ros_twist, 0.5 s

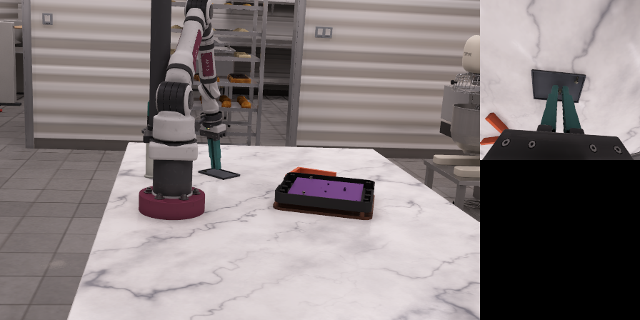R 138 380 32, 13 11 -98, -67 74 0, 8. Camera -8 -1574 498, 11 97 -22, 99 -10 5

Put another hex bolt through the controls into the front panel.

twist: {linear: {x: 0.090, y: -0.099, z: 0.110}, angular: {x: -0.37, y: 0.05, z: 0.30}}
gripper: {position: 0.000}
